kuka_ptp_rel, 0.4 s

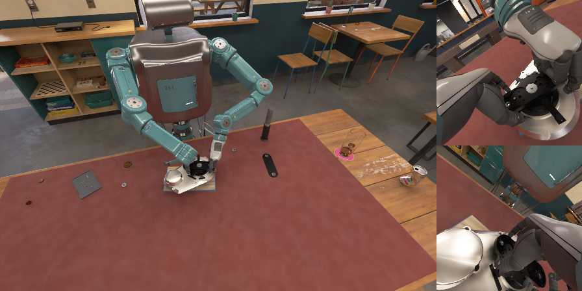R joints 82 -1 -107 42 123 -89 -127, 452 -33 70, 0 0 -100, -97 26 0, 39, tips 15 10 124, 15 84 125, 6 43 70. L joints 63 38 -86 106 32 -51 71, 481 68 70, -7 -25 -97, -97 26 0, 39, tips 15 -9 124, 15 -84 125, 6 -43 73. Torso joints 312. Base. Camera 1100 -89 850, -67 22 -71, 30 95 1

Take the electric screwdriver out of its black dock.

R: PTP_REL {A1 0.91, A2 0.85, A3 0.48, A4 1.96, A5 0.07, A6 -0.16, A7 1.17}
R: GRIP(42.8)
R: SET_thumb({thumb_x -0.2, thumb_y -1.4, thumb_z 0.0})
L: PTP_REL {A1 0.59, A2 0.54, A3 0.26, A4 0.81, A5 0.83, A6 -0.50, A7 -0.30}
L: GRIP(42.3)
L: SET_index({index_x 0.0, index_y -1.6, index_z 0.0})
